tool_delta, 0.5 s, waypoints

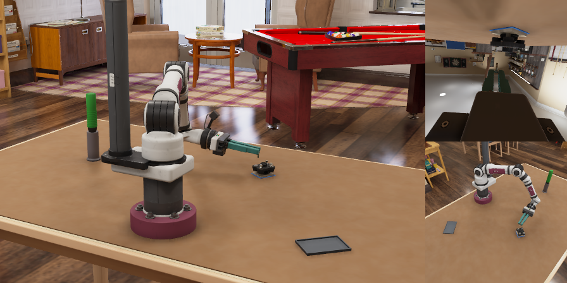R 141 616 1982, 95 14 -29, 30 -1 95, 8. Camera 701, 0 28 96, 100 -1 0

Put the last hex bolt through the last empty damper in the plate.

R524516493496496504492
